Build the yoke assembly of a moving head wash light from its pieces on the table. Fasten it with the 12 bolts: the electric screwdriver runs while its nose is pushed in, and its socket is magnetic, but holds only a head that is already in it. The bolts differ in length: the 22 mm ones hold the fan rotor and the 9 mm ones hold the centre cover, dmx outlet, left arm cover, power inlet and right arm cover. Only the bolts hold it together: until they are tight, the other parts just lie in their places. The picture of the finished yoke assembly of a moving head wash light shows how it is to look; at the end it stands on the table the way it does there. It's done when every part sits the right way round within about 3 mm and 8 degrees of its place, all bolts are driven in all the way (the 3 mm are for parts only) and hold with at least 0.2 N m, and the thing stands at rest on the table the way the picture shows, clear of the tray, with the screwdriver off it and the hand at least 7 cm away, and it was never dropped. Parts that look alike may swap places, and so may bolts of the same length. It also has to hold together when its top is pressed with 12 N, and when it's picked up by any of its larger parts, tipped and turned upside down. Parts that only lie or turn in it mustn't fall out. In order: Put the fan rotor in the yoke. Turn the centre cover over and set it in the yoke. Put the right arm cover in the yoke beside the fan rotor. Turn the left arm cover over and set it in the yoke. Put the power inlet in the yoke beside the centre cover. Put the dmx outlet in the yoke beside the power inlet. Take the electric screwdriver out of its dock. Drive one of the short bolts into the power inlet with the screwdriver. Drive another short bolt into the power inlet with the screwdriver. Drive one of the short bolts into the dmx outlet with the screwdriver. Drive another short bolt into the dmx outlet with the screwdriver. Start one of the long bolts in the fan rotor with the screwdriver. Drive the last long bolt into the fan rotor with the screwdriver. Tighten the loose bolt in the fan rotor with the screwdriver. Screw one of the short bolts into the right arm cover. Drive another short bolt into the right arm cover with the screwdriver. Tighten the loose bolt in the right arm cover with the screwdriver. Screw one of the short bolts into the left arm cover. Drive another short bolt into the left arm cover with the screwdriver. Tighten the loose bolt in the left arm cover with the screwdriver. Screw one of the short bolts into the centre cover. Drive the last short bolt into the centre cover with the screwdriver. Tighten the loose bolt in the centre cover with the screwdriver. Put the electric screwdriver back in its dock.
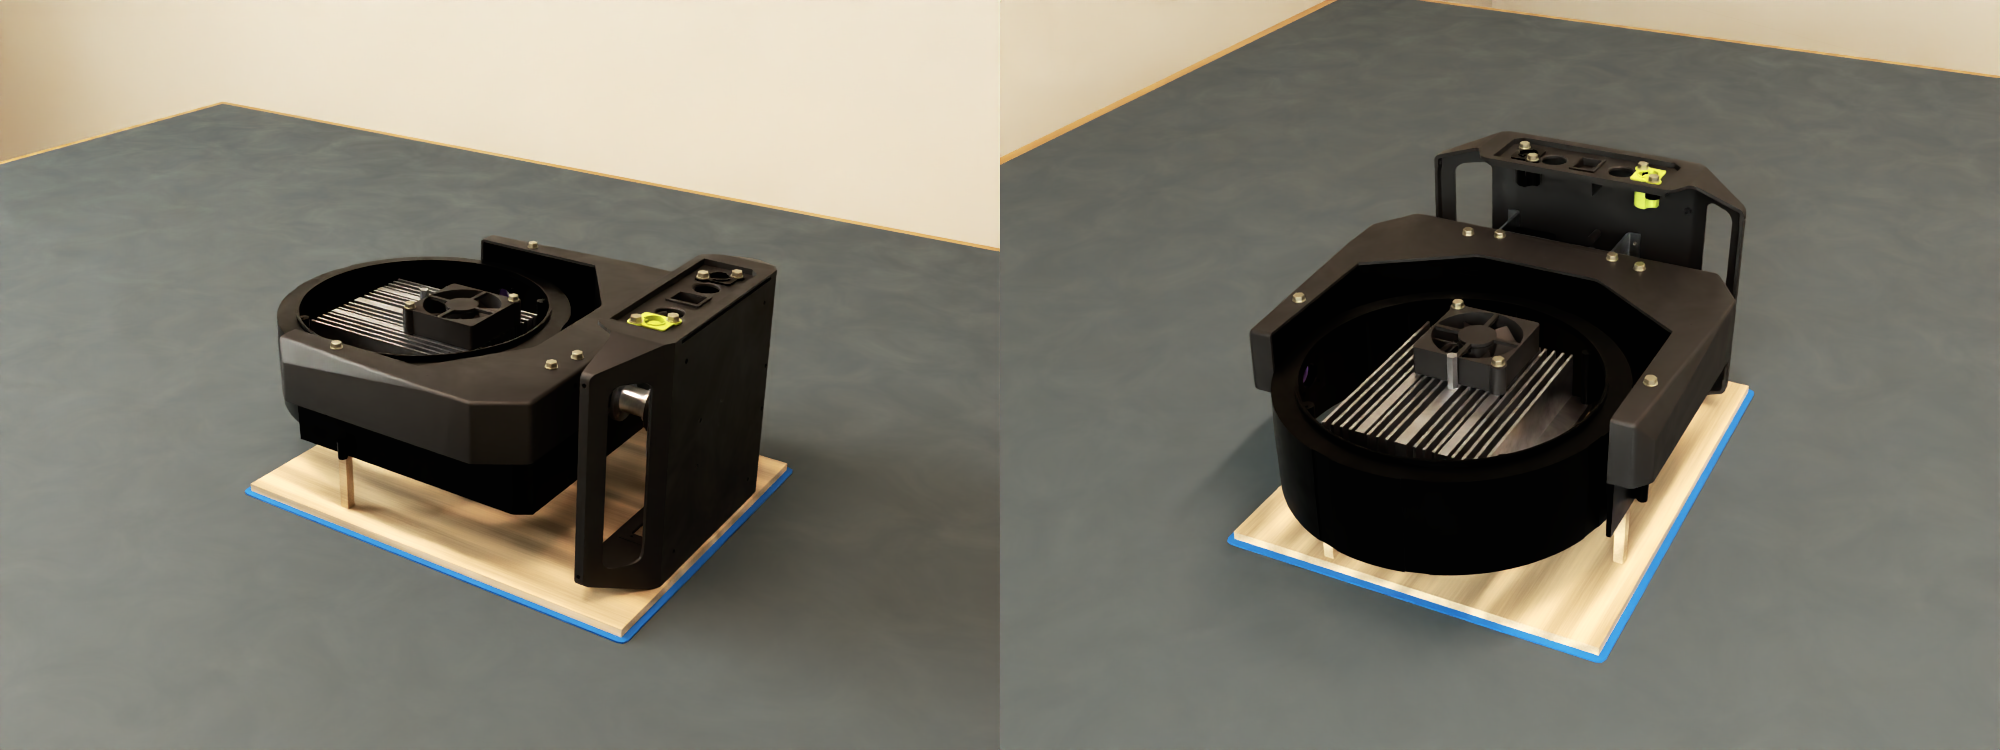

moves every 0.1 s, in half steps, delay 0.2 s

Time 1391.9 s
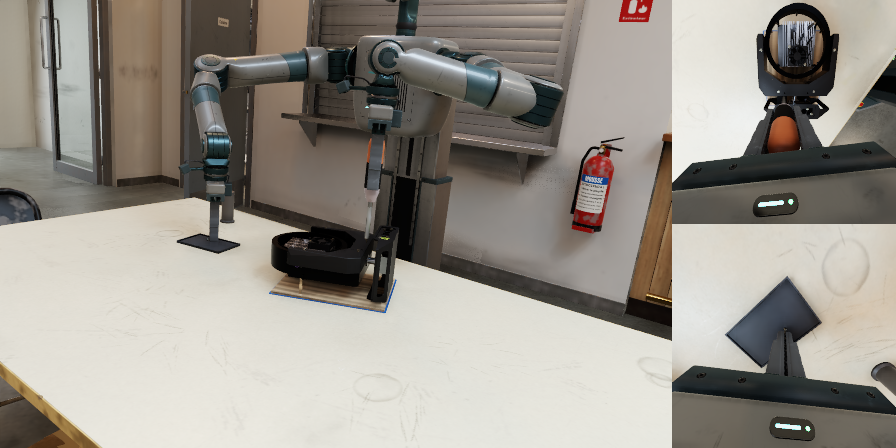C515 R424617619500600500476500597001e405504688 L525555538499600500508500600035e609502550

L490510508
L493504506
hold
hold
hold
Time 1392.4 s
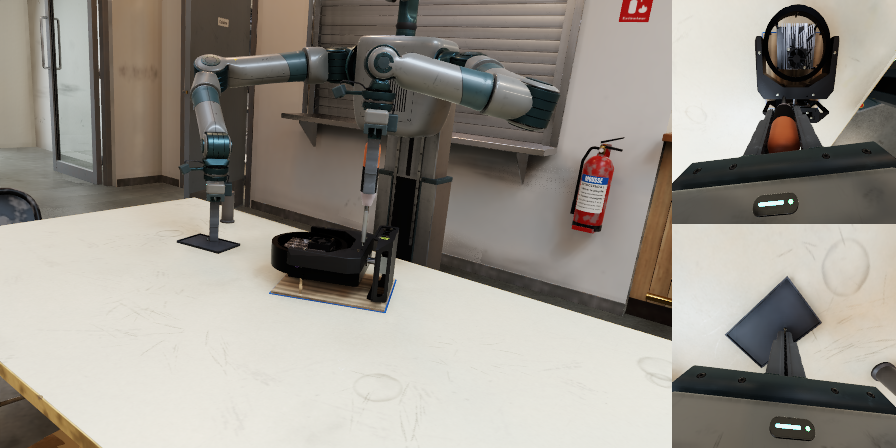C515 R424617619500600500476500597001e405504688 L523557539499600500508500600035e607503550

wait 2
L501498503
L500500504
L500502504
L502502505
L502502505
L500502504
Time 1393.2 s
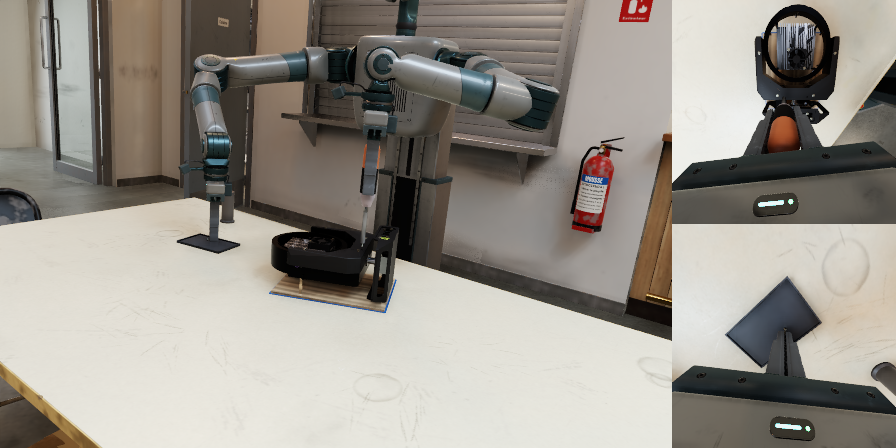C515 R424617619500600500476500597001e405504688 L523558539499600500508500600035e607504550

L498502504
hold
L498500504
L501502503
L501496503
